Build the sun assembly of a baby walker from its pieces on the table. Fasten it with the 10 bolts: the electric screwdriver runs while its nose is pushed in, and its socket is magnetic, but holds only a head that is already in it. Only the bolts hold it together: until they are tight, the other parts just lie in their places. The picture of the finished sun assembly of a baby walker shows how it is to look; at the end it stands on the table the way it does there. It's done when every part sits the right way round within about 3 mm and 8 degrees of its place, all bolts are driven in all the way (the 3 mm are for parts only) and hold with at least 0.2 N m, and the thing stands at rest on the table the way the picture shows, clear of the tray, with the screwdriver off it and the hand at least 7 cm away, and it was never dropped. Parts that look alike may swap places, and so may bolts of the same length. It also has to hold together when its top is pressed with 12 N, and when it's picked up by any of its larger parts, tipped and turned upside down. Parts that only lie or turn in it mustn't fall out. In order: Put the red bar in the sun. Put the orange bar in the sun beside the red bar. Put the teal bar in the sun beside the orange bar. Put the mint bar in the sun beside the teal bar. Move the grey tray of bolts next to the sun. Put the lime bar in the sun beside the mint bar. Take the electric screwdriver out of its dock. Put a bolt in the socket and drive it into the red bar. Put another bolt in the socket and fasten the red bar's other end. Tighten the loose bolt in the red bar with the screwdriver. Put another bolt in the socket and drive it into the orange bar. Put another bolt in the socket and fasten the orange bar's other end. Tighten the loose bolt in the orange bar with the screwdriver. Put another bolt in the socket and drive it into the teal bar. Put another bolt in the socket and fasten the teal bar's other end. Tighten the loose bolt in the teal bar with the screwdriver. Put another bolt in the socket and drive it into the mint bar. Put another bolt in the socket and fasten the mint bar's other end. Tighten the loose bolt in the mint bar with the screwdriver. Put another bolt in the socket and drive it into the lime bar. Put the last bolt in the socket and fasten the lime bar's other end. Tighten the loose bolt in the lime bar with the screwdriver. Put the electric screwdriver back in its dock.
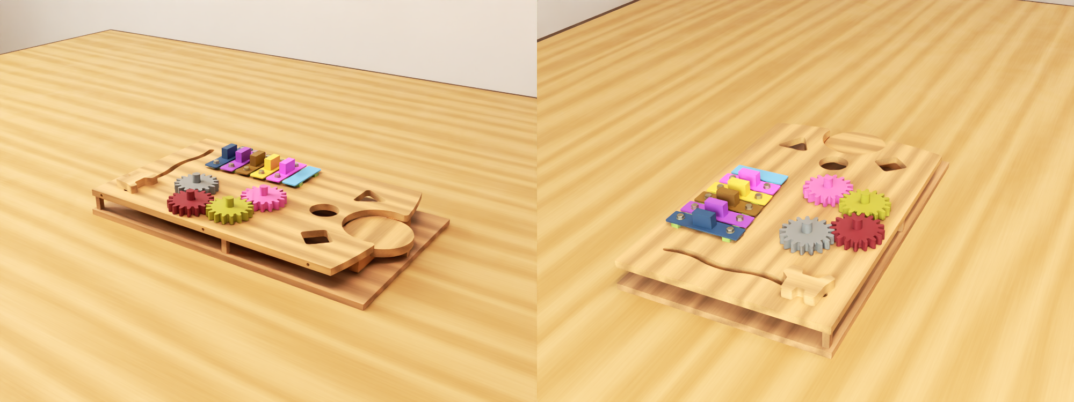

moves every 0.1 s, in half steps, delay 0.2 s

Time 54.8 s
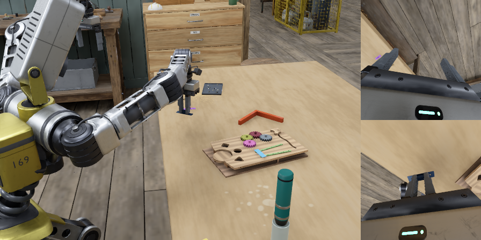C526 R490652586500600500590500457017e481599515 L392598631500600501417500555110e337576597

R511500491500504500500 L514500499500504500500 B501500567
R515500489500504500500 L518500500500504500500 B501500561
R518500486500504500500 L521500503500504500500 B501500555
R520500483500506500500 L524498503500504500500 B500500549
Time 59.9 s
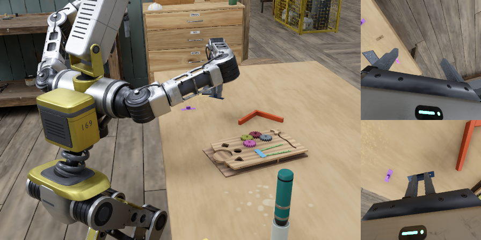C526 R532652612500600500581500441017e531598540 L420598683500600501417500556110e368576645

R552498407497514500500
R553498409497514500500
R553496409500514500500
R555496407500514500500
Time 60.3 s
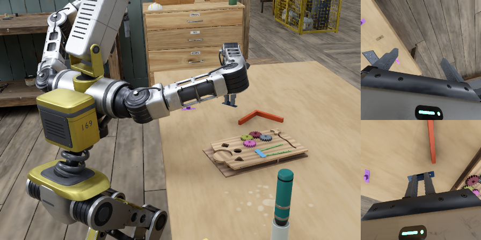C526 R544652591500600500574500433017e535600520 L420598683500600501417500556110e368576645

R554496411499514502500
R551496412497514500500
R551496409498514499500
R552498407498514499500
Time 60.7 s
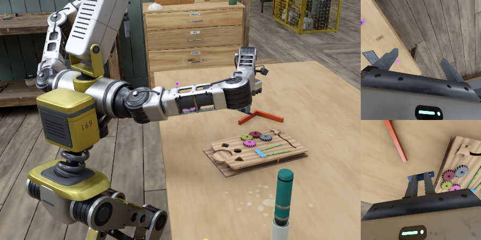C526 R556651571499600500566500425017e534605503 L420598683500600501417500556110e368576645

R553502409500516500500
R553506409500516500500
R551510409498516499500
R548514412498518499500
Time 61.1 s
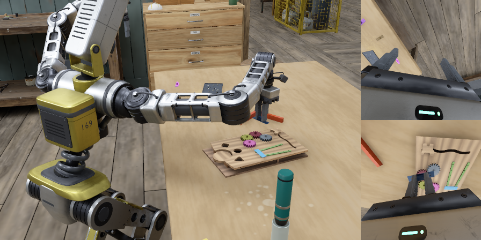C526 R567652551499600500557501418017e530611491 L420598683500600501417500556110e368576645

R546514418500520500500
R538520429500524500500
R529526446498526499500
R519528466498520499500
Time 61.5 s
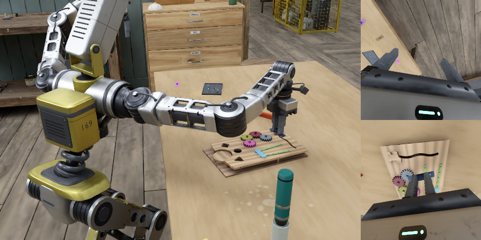C526 R578656531499600500541501409017e527616483 L420598683500600501417500556110e368576645

R509524487
R503516497500502500500
R500510500
R500506503
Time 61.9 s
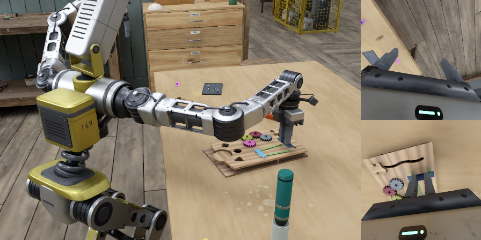C526 R580660528500600500535500406017e526617482 L420598683500600501417500556110e368576645

R500504503
hold
hold
hold
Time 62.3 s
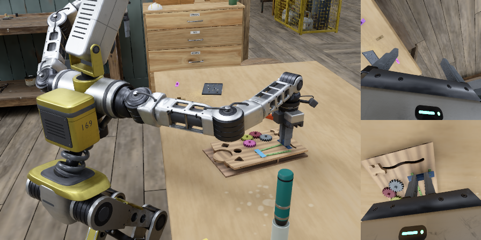C526 R580661528500600500535500406017e526617482 L420598683500600501417500556110e368576645

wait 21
R500504500
R501512498
R500516497
R501512498
R500506500
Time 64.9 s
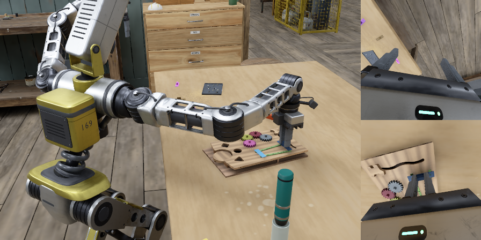C526 R580664528500600500535500406017e526617482 L421598683500600501417500556110e368576645

hold
R500502500
hold
R500502500
hold
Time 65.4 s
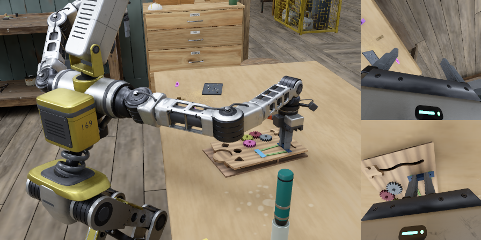C526 R580664528500600500535500406017e526617481 L420598683500600501417500556110e368576645

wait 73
R500504500500500500515
R500504500500500500509
hold
hold
hold
hold
hold
hold
R500500500
R500486500
R500468500
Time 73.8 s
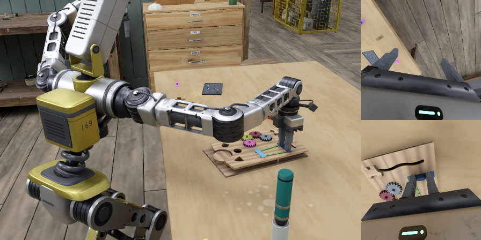C526 R580665528500600500535500406026e526617481 L420598683500600501417500556110e368576645

R496464507500510500500
R490470515500526500500
R479476527500534500500
R470482540500536500500
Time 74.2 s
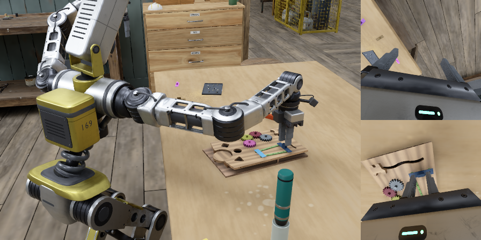C526 R579659529500600500530500404026e526616482 L420598683500600501417500556110e368576645

R460484555500538500500
R450484566500538500500
R441486576500536500500
R436490582500534500500
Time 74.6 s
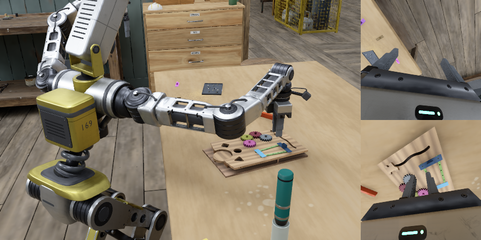C526 R572655539500600500502500400026e528615485 L420598683500600501417500556110e368576645

R433494582500534500500
R433496582500532500500e517476541
R433496585502530501500
R434496588502530501500
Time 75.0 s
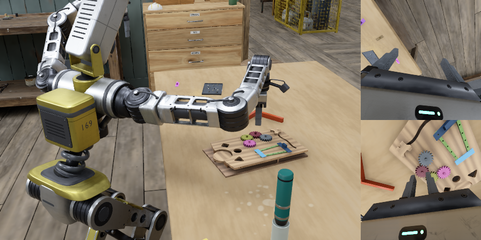C526 R556652559501600499473500404026e531611493 L421598683500600501417500556110e368575645

R436498588502528501500e514474566
R435498587502528501500
R436500585500528500500
R438504586500528500500
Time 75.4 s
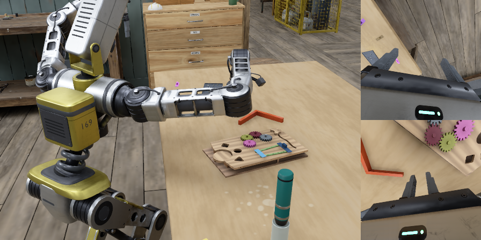C526 R541652579500600500453500412026e535605507 L420598683500600501417500556110e368576645

R438506586502528501500
R438504586502528501500e493478584
R436504585502530501500
R436506585501530498500
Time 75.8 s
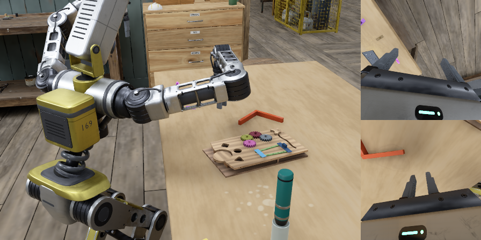C526 R529653595500600499437499422026e534601526 L421598683500600501417500556110e368576645

R435508584500530500500
R435506584500532500500
R439508579503536500500
R444512573503536500500e464492575
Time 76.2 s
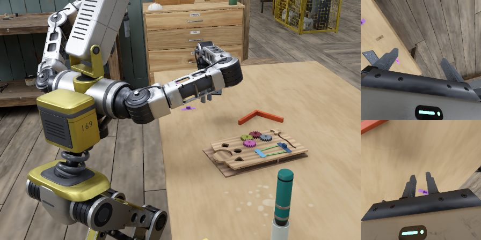C526 R512654616500600499419499441026e529598547 L420598683500600501417500556110e368576645

R452516564500536500500
R460520555500538500500
R471524539501536498500
R483522525503534500500
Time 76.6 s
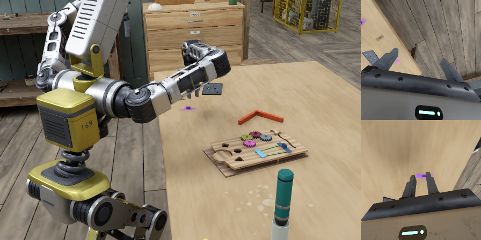C526 R502657629500600499407499463026e521598562 L420598683500600501417500556110e368576645

R491522513502524501500
R499522504500510500500
R500518500
R498512499
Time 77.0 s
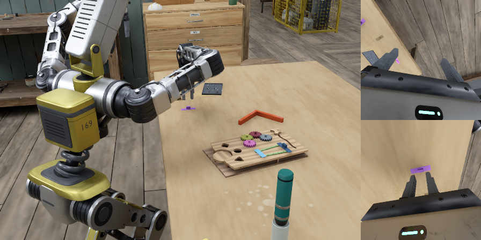C526 R499663634500600499401500484026e519600566 L420598683500600501417500556110e368576645

R500506500
R500504500
hold
hold
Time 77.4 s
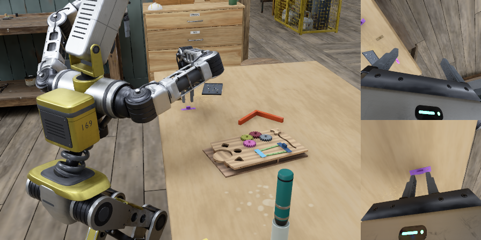C526 R499664634500600500401500484026e519601566 L420598683500600501417500556110e368576645

hold
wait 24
R501510498
R501522498
R501528498
